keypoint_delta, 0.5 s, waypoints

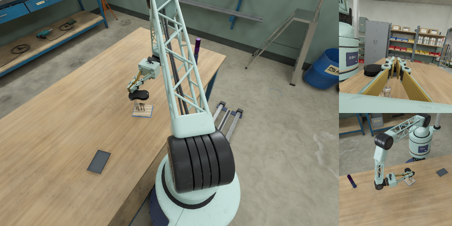R -217 635 627, -43 -5 -90, -90 0 43, 6. Base. Camera 825, 0 81 58, 100 0 0

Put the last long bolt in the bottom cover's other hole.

R500499500509500495490500504 B500501500
